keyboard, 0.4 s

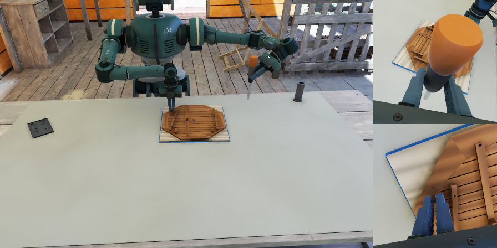R -87 751 1284, 0 100 0, 100 0 -8, 6. L 292 547 1219, -79 60 -16, -21 -1 98, 29. Base. Camera 793, -1 55 83, 100 1 0

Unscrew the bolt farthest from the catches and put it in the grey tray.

R> s1 q46 x6 L> x29
